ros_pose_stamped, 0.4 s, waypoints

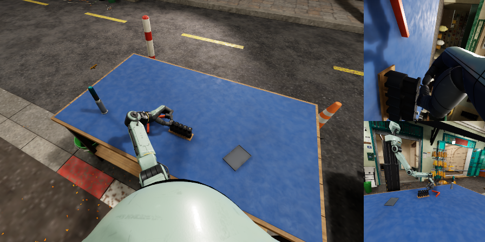R 694 -10 98, -18 -82 -55, 98 -21 0, 0, tips 22 45 129, 25 67 131, 8 52 87, -13 49 77. Base. Camera 104 -7 862, 61 -6 -79, -10 -100 0
pose: {position: {x: 0.6942, y: -0.0095, z: 0.0980}, orientation: {x: 0.683, y: 0.553, z: -0.371, w: 0.299}}
gripper: {position: 0.0000}
thumb: {thumb_x: 0.0223, thumb_y: 0.0447, thumb_z: 0.1287}
index: {index_x: 0.0245, index_y: 0.0668, index_z: 0.1311}
middle: {middle_x: 0.0075, middle_y: 0.0524, middle_z: 0.0869}
ring: {ring_x: -0.0134, ring_y: 0.0488, ring_z: 0.0774}
base: {forward: 0.0000, left: 0.0000, turn_left: 0.000}

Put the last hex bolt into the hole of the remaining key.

pose: {position: {x: 0.6943, y: -0.0095, z: 0.1025}, orientation: {x: 0.683, y: 0.553, z: -0.371, w: 0.299}}
thumb: {thumb_x: 0.0223, thumb_y: 0.0462, thumb_z: 0.1279}
index: {index_x: 0.0249, index_y: 0.0655, index_z: 0.1301}
middle: {middle_x: 0.0075, middle_y: 0.0525, middle_z: 0.0870}
ring: {ring_x: -0.0134, ring_y: 0.0488, ring_z: 0.0776}
